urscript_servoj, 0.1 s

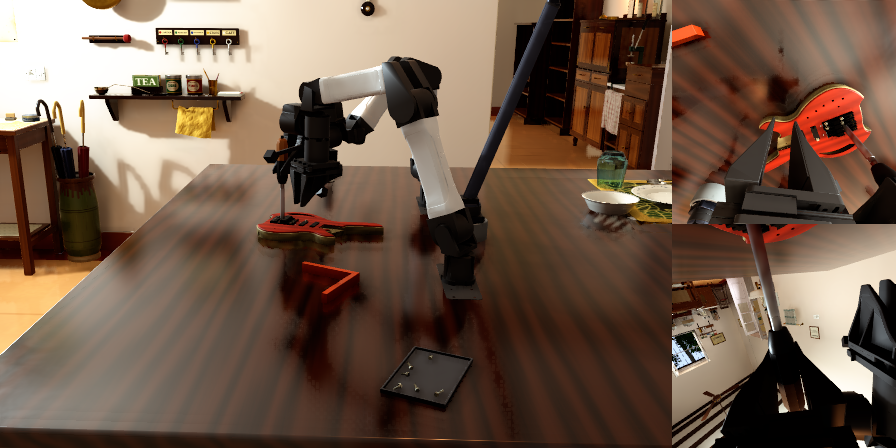R joints 28 5 132 -39 73 -2, 462 -28 913, 69 71 -13, -72 70 0, 27. L joints 37 23 79 77 90 -107, 403 98 872, 2 -1 -100, 59 -80 2, 24. Camera 263 1599 1262, 4 -96 -28, -100 -4 1
servoj([0.4943, 0.0903, 2.3045, -0.6871, 1.2696, -0.0398]) # right
rq_move(162) # right
servoj([0.6415, 0.4072, 1.3708, 1.3381, 1.5775, -1.8648]) # left
rq_move(173) # left

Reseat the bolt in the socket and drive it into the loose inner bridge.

rq_move(196) # right
rq_move(172) # left
